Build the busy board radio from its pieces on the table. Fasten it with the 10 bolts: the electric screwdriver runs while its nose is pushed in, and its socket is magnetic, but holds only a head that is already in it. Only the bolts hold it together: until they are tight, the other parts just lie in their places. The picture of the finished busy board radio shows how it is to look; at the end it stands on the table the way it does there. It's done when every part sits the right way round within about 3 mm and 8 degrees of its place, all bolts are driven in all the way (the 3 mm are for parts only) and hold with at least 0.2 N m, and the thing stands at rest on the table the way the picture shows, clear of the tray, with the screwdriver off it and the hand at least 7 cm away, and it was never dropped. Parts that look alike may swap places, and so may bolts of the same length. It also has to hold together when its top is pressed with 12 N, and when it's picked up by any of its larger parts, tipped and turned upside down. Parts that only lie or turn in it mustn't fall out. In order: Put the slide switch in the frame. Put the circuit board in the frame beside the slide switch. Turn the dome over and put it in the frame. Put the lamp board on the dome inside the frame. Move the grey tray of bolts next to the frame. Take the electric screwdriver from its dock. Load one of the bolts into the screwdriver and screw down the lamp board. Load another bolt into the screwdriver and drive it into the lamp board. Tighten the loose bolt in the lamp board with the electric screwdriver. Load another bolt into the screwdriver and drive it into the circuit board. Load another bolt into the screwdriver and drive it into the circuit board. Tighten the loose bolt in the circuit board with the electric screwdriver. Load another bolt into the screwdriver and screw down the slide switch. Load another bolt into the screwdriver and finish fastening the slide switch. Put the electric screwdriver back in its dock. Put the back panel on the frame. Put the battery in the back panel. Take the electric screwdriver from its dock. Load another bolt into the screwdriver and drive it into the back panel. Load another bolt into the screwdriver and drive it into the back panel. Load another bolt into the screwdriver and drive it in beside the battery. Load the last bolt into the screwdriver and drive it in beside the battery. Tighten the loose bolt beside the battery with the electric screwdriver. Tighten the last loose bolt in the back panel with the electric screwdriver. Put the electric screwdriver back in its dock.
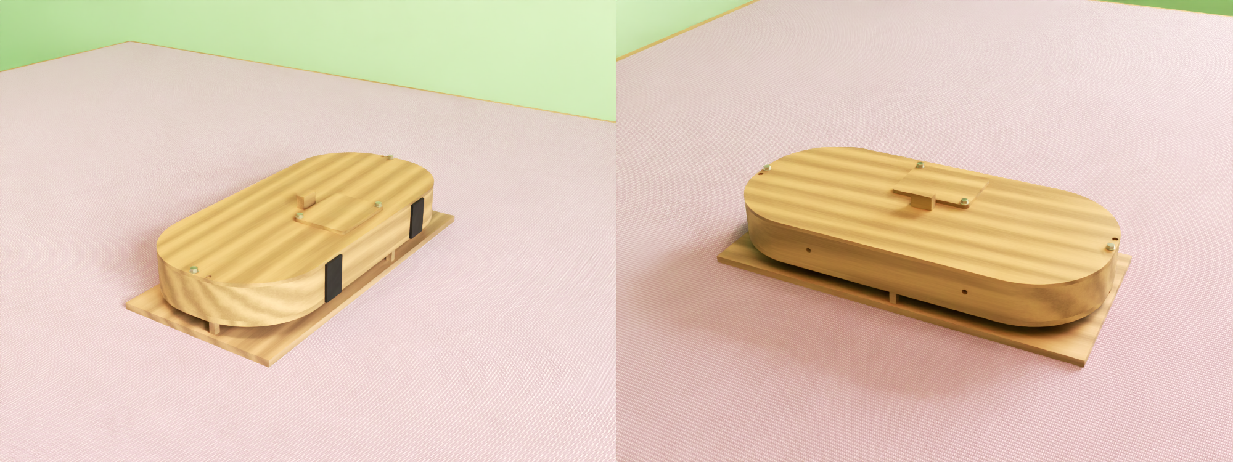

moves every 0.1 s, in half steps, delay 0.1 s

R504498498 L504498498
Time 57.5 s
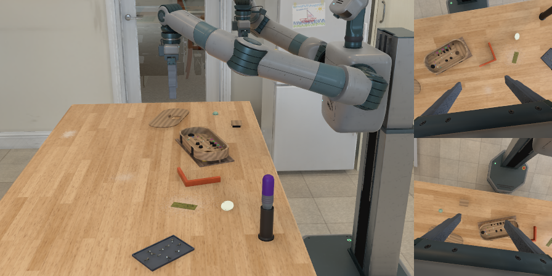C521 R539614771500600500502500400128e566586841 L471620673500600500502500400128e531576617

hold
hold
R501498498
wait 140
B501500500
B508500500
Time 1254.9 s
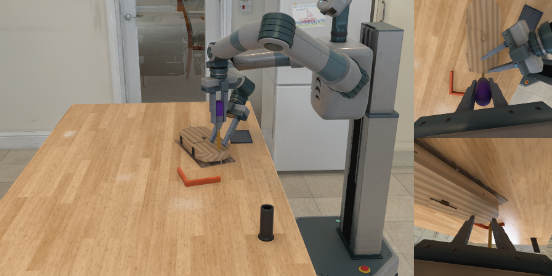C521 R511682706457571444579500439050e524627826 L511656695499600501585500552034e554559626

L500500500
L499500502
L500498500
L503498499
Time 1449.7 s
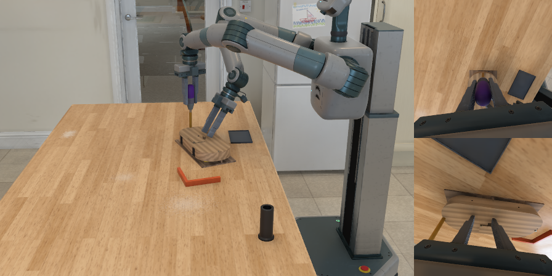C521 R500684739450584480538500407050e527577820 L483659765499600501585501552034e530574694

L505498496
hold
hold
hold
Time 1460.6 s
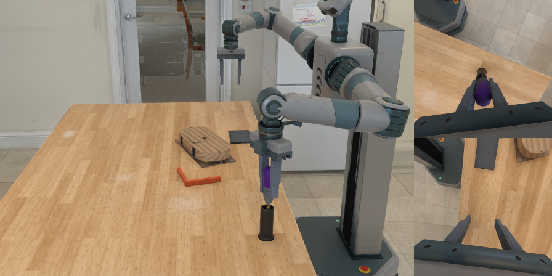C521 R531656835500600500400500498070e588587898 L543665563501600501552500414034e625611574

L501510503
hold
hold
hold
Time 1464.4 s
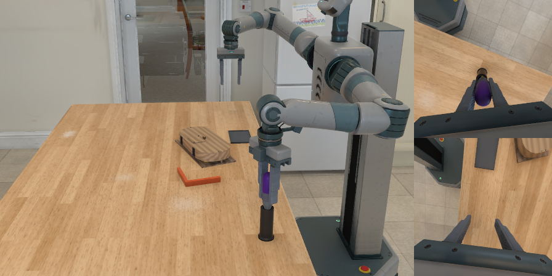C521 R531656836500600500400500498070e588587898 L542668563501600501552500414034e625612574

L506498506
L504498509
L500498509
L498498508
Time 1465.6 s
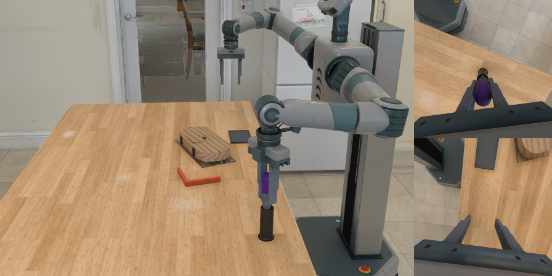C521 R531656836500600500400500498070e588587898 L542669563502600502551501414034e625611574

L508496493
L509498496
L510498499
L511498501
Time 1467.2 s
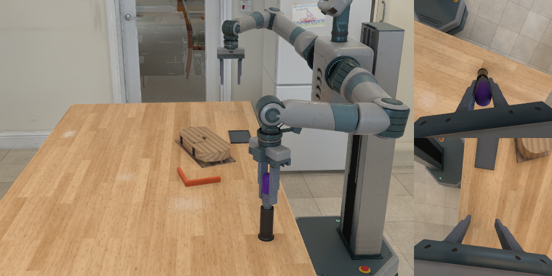C521 R531656836500600500400500498070e588587898 L542669563501600501552500414034e625611574

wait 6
L503498499
L503502499
L503506499
L502496501500500500500
L503494499
hold
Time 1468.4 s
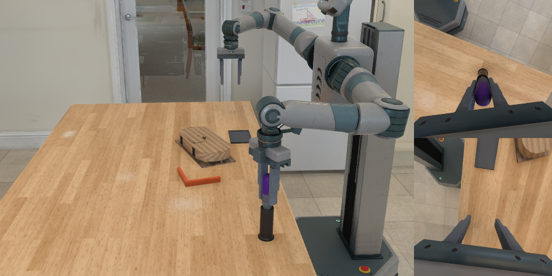C521 R531656836500600500400500498070e588587898 L542670564501600501552501414034e625612574

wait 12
L501496498
L500496500
L499496497
L500496496497500501500
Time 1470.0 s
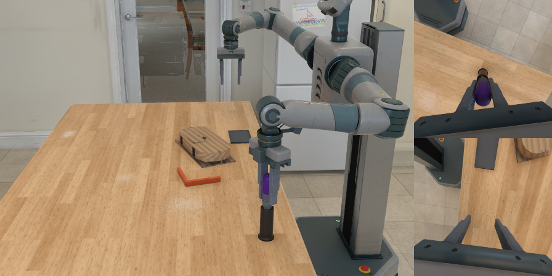C521 R531656836500600500400500498070e588587898 L542669563501600502551501414034e625611574

hold
L503498495
L505498496
L506498497
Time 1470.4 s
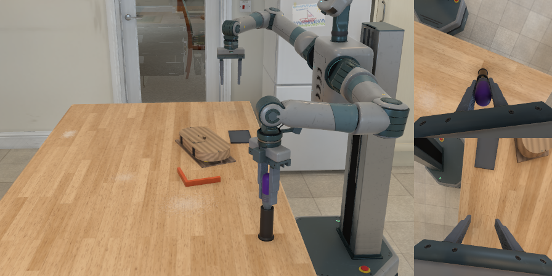C521 R531656836500600500400500498070e588587898 L542669563501600502551501414034e625611574

L508498498
L509498500
L507498504
L506498506
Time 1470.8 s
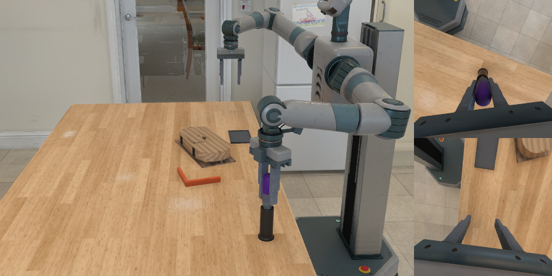C521 R531656836500600500400500498070e588587898 L542669564500600501551501414034e626612574

L501498505
L499496506
L495496504
L495496501
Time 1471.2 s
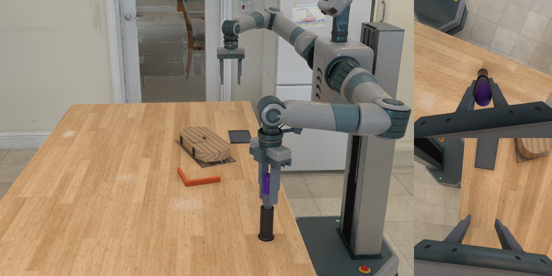C521 R531656835500600500400500498070e588587898 L542670564501600501552500414034e626612574

L494496499
L496496495
L498496492
L501496489
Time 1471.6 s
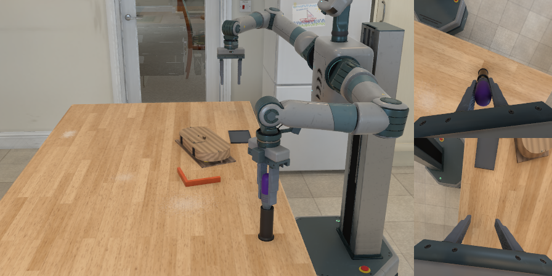C521 R531656836500600500400500498070e588587898 L542670564502600502551500414034e625611574

L504496489
L506498490
L509498492
L512498495
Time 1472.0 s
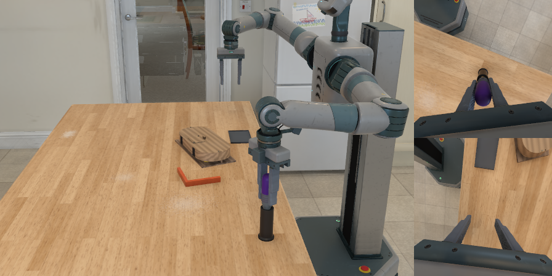C521 R531656836500600500400500498070e588587898 L542670563501600502551501414034e625611574

L513498498496498500500
L512498502
L510498506
L507500508
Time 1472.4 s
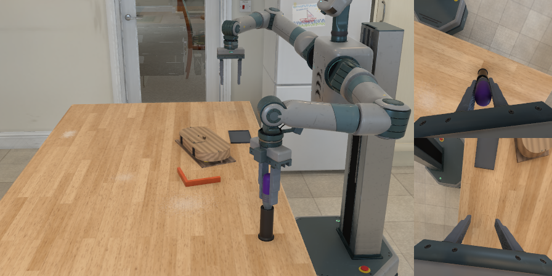C521 R531656836500600500400500498070e588587898 L542669564500600501552501414034e626612574

L501500510
L498500508
L493498505
L492496502
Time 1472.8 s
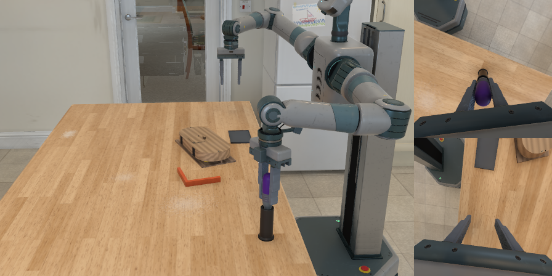C521 R531656835500600500400500498070e588587898 L542670564501600500552500415034e626612574

L498496496
L504496493
L506496494
hold
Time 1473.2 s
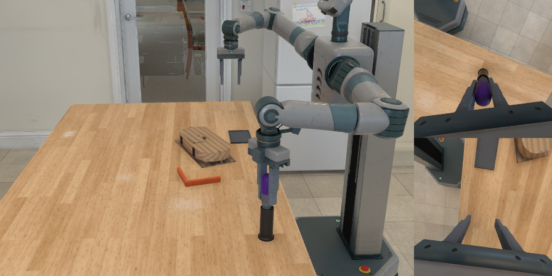C521 R531656835500600500400500498070e588587898 L542670564502600501552500415034e625611574

L504496498
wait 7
L504500498
L504504498
L504508498
L504512498
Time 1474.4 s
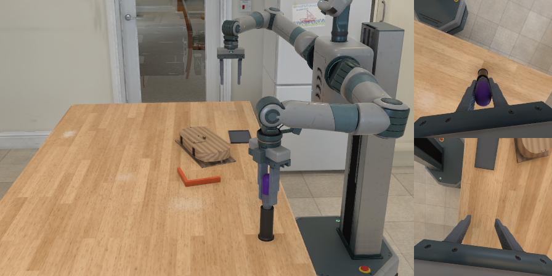C521 R531656836500600500400500498070e588587898 L542670564501600501552500415034e625612574

L501494498500500500500
L502492497
L502490497
hold
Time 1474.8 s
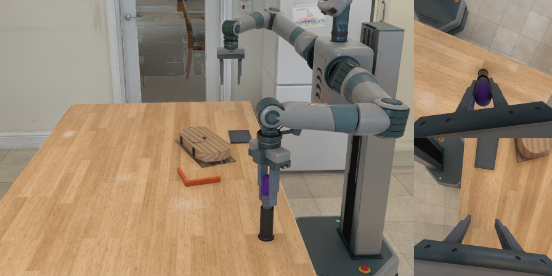C521 R531656836500600500400500498070e588587898 L542671564502600502552501414034e625612574

hold
hold
hold
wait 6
L504496498497500501526
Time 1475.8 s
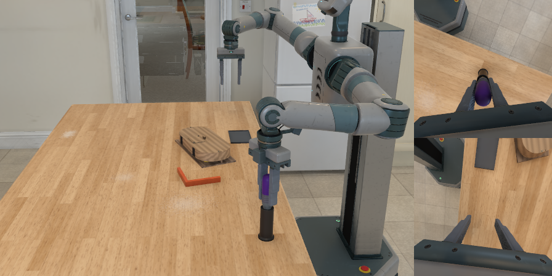C521 R531656836500600500400500498070e588587898 L542670564501600502552501414034e625612574

L504498498
hold
hold
hold
L502498501
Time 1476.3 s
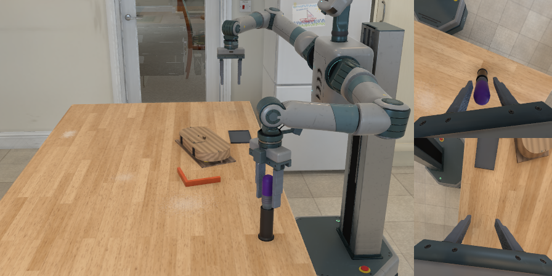C521 R531656835500600500400500498070e588587898 L542670563501600501552500414060e626612574

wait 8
L502496501
L502488501
L502474501500500500504
L499454502
L499434502
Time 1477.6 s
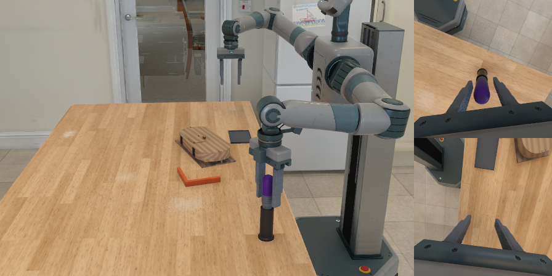C521 R531656836500600500400500498070e588587898 L542669563501600501552500414060e626612574

L501416503
L502406504
L504404505
L502410504
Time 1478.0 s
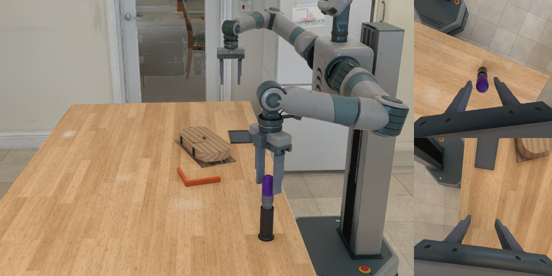C521 R531656836500600500400500498070e588587898 L542657563501600501552500414064e624610574

L502424504
L502440504
L503460502
hold
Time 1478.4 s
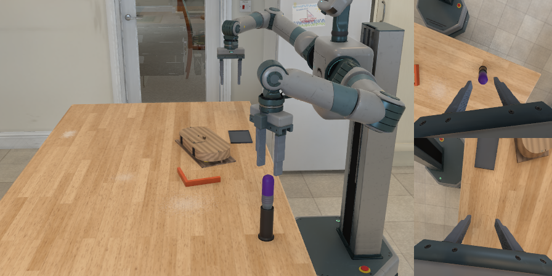C521 R531656836500600500400500498070e588587898 L542644564501600501552500414064e621607575

hold
hold
hold
hold
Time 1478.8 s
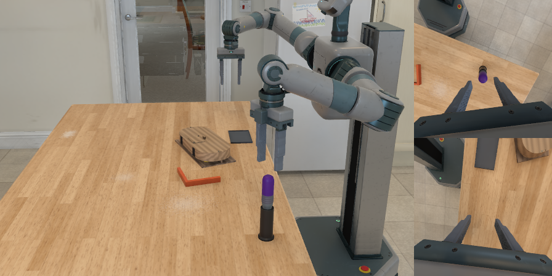C521 R531656836500600500400500498070e588587898 L542642564501600501552500414064e620606575

hold
hold
hold
hold
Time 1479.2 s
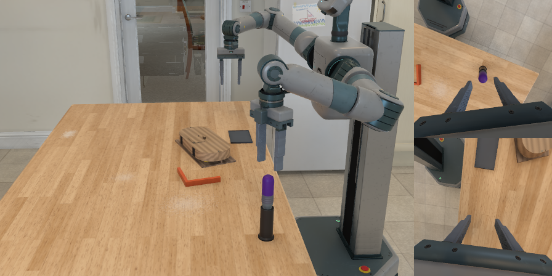C521 R531656836500600500400500498070e588587898 L542642564501600501552500414064e620606575

hold
hold
hold
hold
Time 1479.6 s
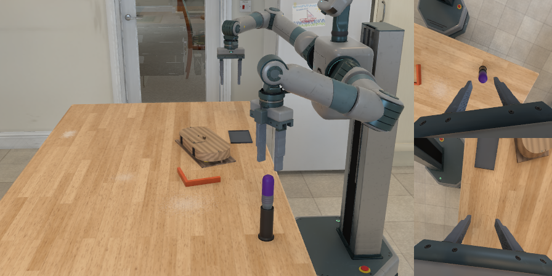C521 R531656836500600500400500498070e588587898 L542642564501600501552500414064e620606575

done
